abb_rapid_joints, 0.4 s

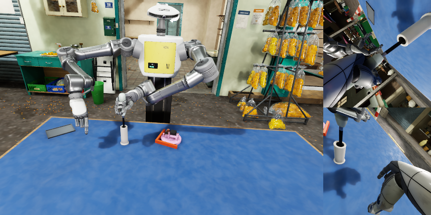R joints 42 76 -57 113 66 -50 21, 605 -364 123, -12 -7 -99, 86 49 -14, 54, tips 11 3 134, 16 99 136, 7 47 80, -11 43 71. L joints 83 22 -107 104 -17 -63 26, 631 -160 229, 99 0 -15, 3 98 18, 0, tips 19 -52 133, 17 -66 134, 7 -40 78, -10 -36 72. Torso joints 731. Base. Camera 1391 39 628, -90 -1 -43, -3 100 5
T_ROB_R: MoveAbsJ [42.3,75.6,-57.0,112.8,66.5,-50.1,21.2], vmax, fine, tool0;
T_ROB_R: g_MoveTo 53.9;
T_ROB_R: Set_thumb [10.8,3.0,133.7];
T_ROB_R: Set_index [16.3,99.1,135.7];
T_ROB_R: Set_middle [7.0,47.0,80.0];
T_ROB_R: Set_ring [-10.6,43.4,71.4];
T_ROB_L: MoveAbsJ [82.7,22.3,-107.0,103.8,-17.1,-62.6,26.3], vmax, fine, tool0;
T_ROB_L: g_MoveTo 0.0;
T_ROB_L: Set_thumb [18.8,-51.8,133.2];
T_ROB_L: Set_index [16.9,-65.9,133.9];
T_ROB_L: Set_middle [7.0,-40.4,77.5];
T_ROB_L: Set_ring [-9.5,-36.1,71.6];
Set_torso [731.3];
Set_base [0.0,0.0,0.0];

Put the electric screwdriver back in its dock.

T_ROB_R: MoveAbsJ [42.2,75.4,-57.1,112.6,66.4,-50.0,21.1], vmax, fine, tool0;
T_ROB_R: g_MoveTo 53.6;
T_ROB_R: Set_thumb [11.1,2.8,133.7];
T_ROB_R: Set_middle [6.9,47.4,79.6];
T_ROB_L: MoveAbsJ [78.1,19.7,-109.4,98.3,-22.3,-61.5,29.2], vmax, fine, tool0;
T_ROB_L: g_MoveTo 0.5;
T_ROB_L: Set_thumb [18.9,-54.6,132.4];
T_ROB_L: Set_index [17.1,-63.9,133.4];
T_ROB_L: Set_middle [7.5,-42.5,74.7];
T_ROB_L: Set_ring [-9.8,-39.8,65.7];
Set_torso [733.9];
